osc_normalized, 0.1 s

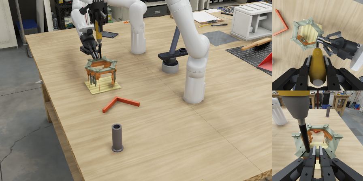R 434 -72 148, -3 91 -41, 100 3 0, 7. L 411 -54 308, -1 0 -100, 29 -96 0, 30. Camera 864 1395 827, -36 -78 -51, -91 42 0

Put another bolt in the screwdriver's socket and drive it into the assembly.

[0.000, 0.000, 0.000, 0.000, 0.000, 0.000, 0.80, -0.001, -0.003, -0.001, 0.000, 0.000, 0.000, 1.00]
